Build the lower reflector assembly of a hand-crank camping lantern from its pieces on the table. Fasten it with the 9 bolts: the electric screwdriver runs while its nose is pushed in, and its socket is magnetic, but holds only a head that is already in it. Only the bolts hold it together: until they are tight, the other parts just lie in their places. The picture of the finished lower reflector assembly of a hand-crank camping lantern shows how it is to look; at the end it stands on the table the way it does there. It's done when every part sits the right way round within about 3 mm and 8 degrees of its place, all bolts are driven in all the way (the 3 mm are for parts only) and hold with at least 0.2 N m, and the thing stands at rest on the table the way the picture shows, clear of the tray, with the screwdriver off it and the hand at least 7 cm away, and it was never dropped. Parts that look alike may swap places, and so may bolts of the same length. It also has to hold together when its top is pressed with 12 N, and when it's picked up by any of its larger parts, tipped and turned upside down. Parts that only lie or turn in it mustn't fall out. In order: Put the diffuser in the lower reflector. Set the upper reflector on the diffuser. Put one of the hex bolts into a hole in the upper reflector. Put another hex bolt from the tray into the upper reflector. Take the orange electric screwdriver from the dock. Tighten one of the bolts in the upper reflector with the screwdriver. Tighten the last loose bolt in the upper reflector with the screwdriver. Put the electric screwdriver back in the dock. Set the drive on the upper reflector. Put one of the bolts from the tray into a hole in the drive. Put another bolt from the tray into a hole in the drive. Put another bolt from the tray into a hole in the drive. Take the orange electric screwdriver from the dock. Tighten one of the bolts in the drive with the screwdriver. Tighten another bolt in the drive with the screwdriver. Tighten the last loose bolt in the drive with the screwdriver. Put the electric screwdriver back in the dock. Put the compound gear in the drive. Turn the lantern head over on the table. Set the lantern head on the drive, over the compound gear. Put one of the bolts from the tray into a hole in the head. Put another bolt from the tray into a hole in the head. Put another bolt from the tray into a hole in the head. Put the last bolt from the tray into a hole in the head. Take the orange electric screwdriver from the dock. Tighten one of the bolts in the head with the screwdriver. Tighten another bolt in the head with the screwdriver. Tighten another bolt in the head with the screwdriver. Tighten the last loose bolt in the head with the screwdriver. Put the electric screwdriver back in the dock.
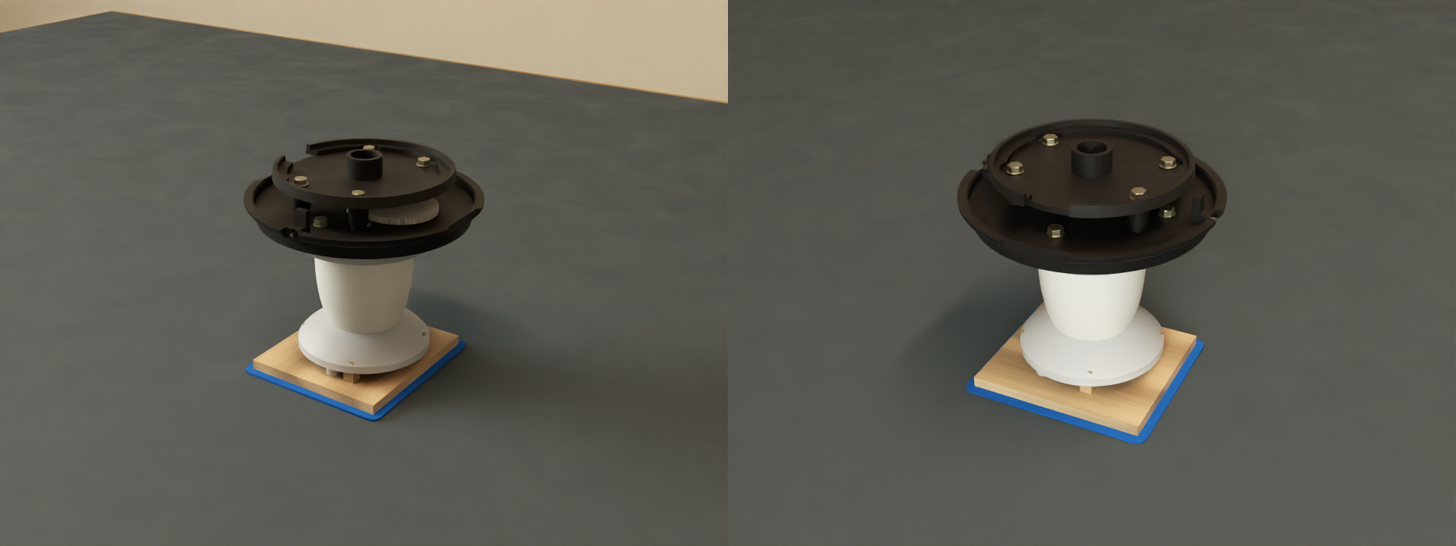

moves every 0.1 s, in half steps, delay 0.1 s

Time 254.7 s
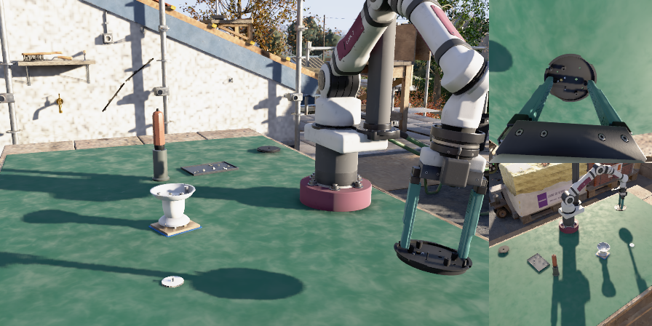C513 R567573432489599499596510474070

R411472565501540498500
R410474567501540498500
R410476567501540498500
R410478567500538500500
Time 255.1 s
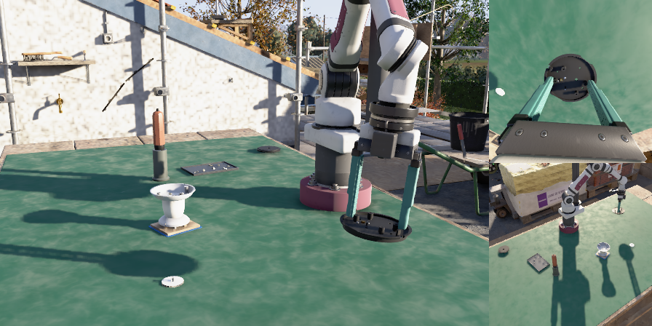C513 R548567446492600501585507448070

R409482566502538501500
R409484566503538499500
R409486566501540498500
R410486564500540500500
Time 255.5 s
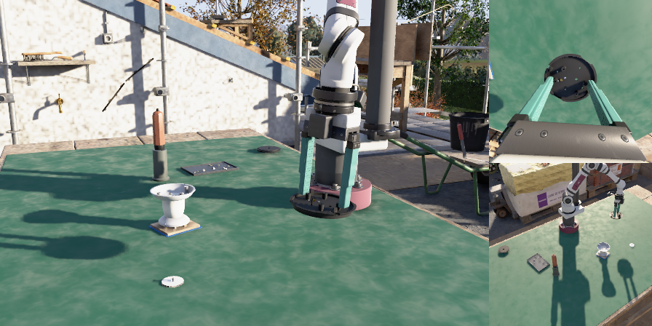C513 R529563460494600502568506426070

R410488564500538500500
R409490566500538500500
R407490567502540501500
R409492569503540499500
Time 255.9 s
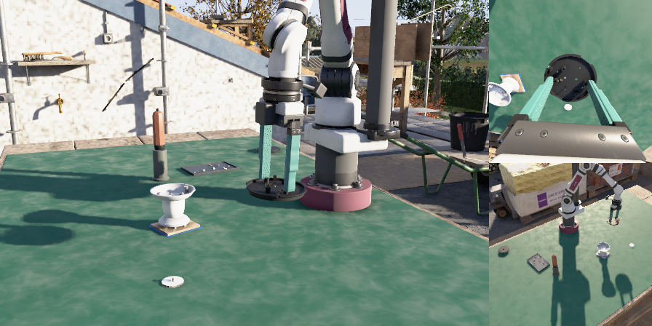C513 R510561473496600502544503410070

R409494566500540500500
R410496564500540500500
R409498566500540500500
R407502567500540500500
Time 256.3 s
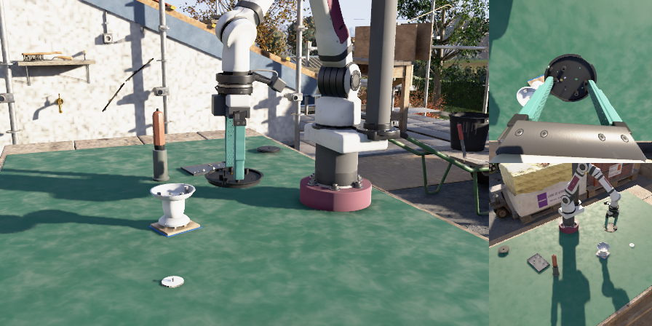C513 R492560487499600502516502401070

R407508565499542502500
R408514563499544502500
R418522555499542502500
R431528547499538502500
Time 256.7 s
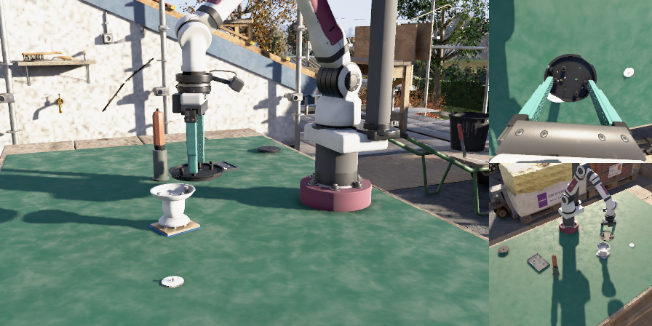C513 R473562501500600500485500401070

R450530534501528503500
R469526520502518501500
R486518510500510500500
R495510504
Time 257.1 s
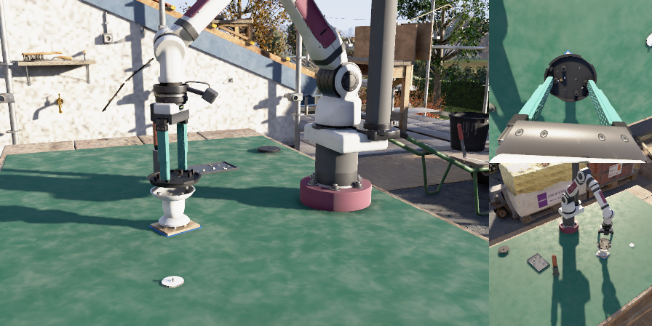C513 R464568507500600500468500405070

R498502499
hold
hold
R500500500
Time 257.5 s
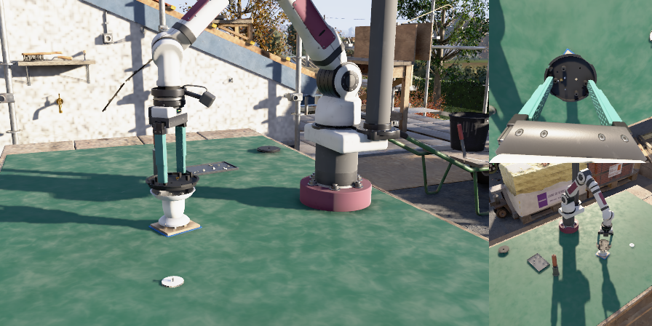C513 R464569507500600500467500406070

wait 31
R500500500500502500500
R500502500
R500504500
R500504500
R500506500
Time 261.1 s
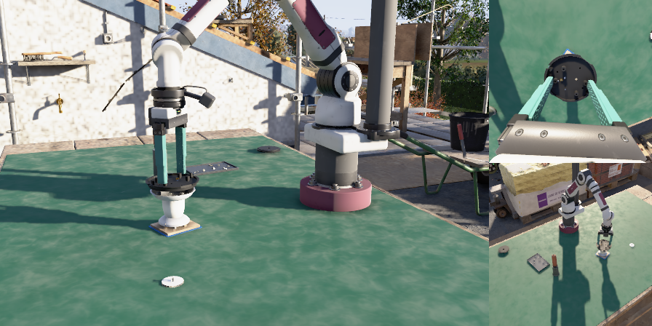C513 R463569507500600500466500406070

R500506500
R500506500
R500506500
R500506500
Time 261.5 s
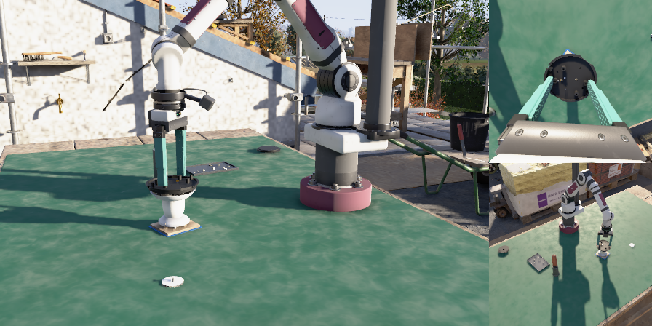C513 R463571507500600500466500406070

R500504500
R500504500
R500506500
R501506498
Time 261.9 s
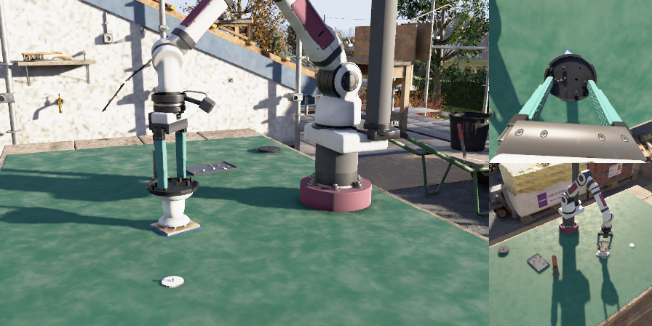C513 R463572507500600500466500406070

R501504498
hold
R500500500
hold
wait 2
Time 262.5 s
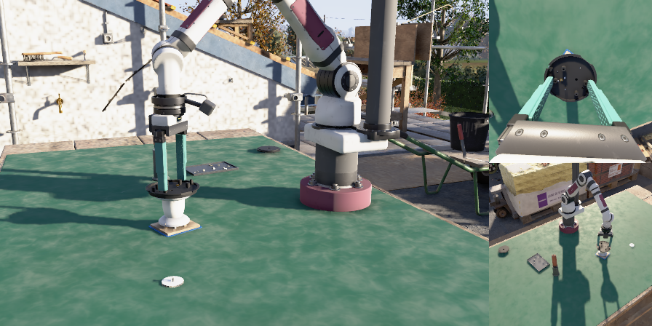C513 R464573507500600500466500406070

hold
hold
hold
hold
hold
hold
hold
hold
hold
hold
hold
hold
hold
hold
hold
hold
hold
hold
hold
hold
hold
hold
hold
hold
R499498502
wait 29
R501500498
hold
hold
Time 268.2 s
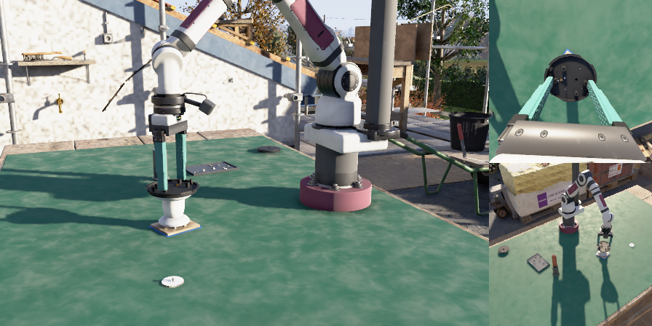C513 R464572507500600500466500406070

hold
hold
hold
hold
hold
hold
hold
hold
hold
hold
hold
hold
hold
hold
hold
hold
hold
hold
hold
hold
hold
hold
hold
hold
hold
hold
hold
R499500502
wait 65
R500498500500500500514
R500498500500500500506
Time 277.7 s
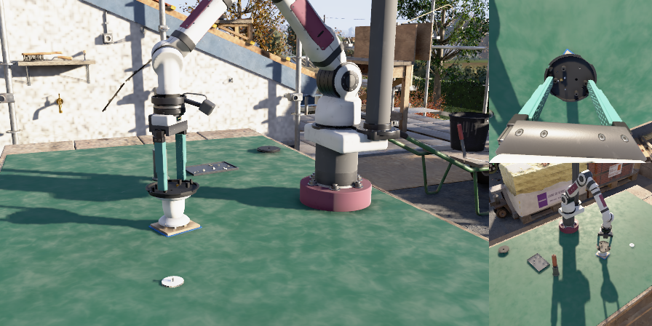C513 R463572507500600500466500406070

hold
hold
hold
R500494500
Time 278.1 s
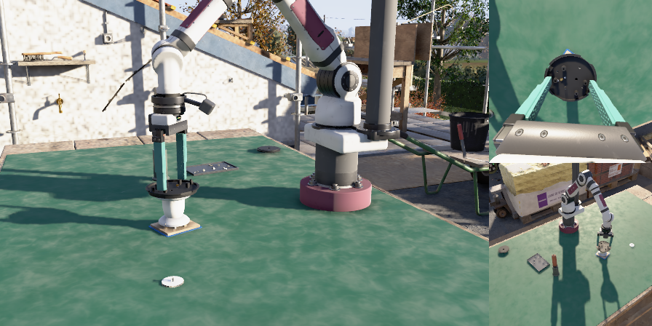C513 R463572507500600500466500406076

R500486500
R501472506500508500500
R501460516500520500500
R504454537501538498500
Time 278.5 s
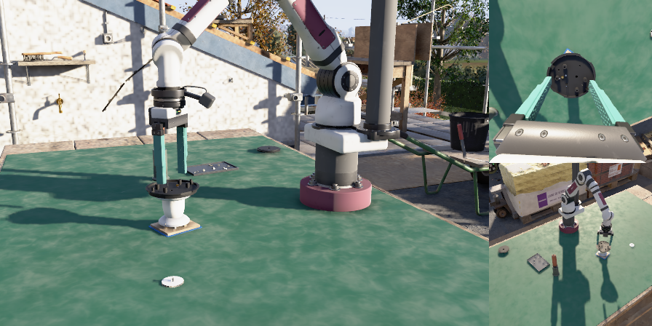C513 R464567508500600500460500408076

R508454559501554498460
R510466580504568498460
R513482594504578498460
R516494603504580498460
